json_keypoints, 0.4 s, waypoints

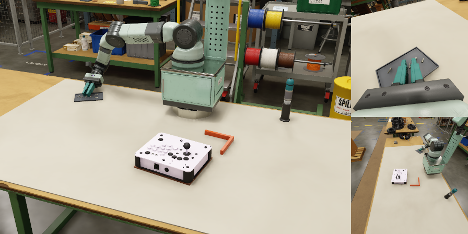R 39 -578 21, 89 4 -46, 4 -100 0, 13. Camera 1645 509 829, -84 -31 -45, -34 94 0
{"arm": {"points": [-67.6, -582.7, 75.6, 38.4, -561.3, 21.0, 39.8, -594.5, 20.9]}}

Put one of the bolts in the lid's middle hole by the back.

{"arm": {"points": [-67.7, -581.8, 74.4, 38.7, -567.0, 19.9, 39.6, -587.2, 19.9]}}
